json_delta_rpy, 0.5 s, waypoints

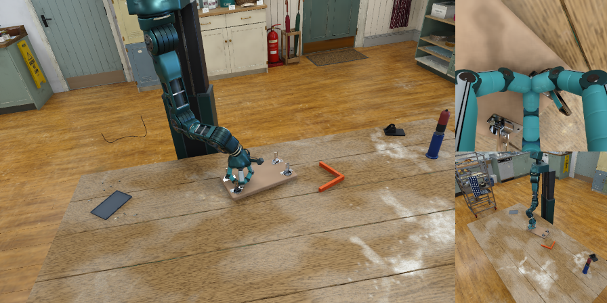R 282 275 34, 21 2 -98, 65 -75 13, 0, tips 0 -8 136, 7 4 137, -7 4 136. Base. Camera 1237 426 870, -81 -16 -56, -12 99 -11

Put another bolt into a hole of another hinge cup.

{"arm": {"position": {"x": 1.8, "y": -0.4, "z": -0.6}, "rotation": {"roll": -0.8, "pitch": 9.5, "yaw": -0.1}, "thumb": {"thumb_x": 0.0, "thumb_y": 1.2, "thumb_z": -1.0}, "index": {"index_x": -2.0, "index_y": -1.0, "index_z": -1.2}, "middle": {"middle_x": 1.9, "middle_y": -0.9, "middle_z": -1.1}}, "base": {"forward": -0.1, "left": 0.0, "turn_left": 0.0}}
